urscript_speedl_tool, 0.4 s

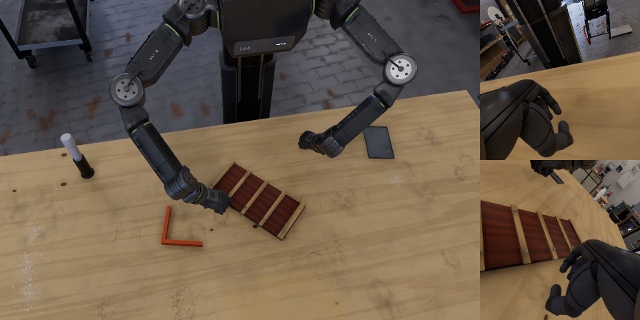R -64 1123 558, 0 100 0, 100 0 7, 12, tips 14 22 90, 14 56 92, 5 36 62, -8 34 55, -18 33 50. L 271 1164 830, 20 96 19, 70 0 -72, 5, tips 15 -27 90, 15 -52 91, 6 -37 62, -8 -33 55, -18 -33 50. Base. Camera 1200, 1 84 55, 100 -1 0

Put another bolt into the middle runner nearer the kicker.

speedl(in_tool([-0.001, -0.004, 0.001, -0.01, 0.00, 0.00]), a=5) # right
rq_move(218) # right
set_thumb([0.000, 0.000, 0.000]) # right
set_index([0.000, 0.000, 0.000]) # right
set_middle([0.000, 0.000, 0.000]) # right
set_ring([0.000, 0.000, 0.000]) # right
set_little([0.000, 0.000, 0.000]) # right
speedl(in_tool([-0.003, -0.002, -0.002, 0.00, 0.01, 0.00]), a=5) # left
rq_move(239) # left
set_thumb([0.000, 0.000, 0.000]) # left
set_index([0.000, 0.000, 0.000]) # left
set_middle([0.000, 0.000, 0.000]) # left
set_ring([0.000, 0.000, 0.000]) # left
set_little([0.000, 0.000, 0.000]) # left
set_base([-0.006, 0.084, -0.078])
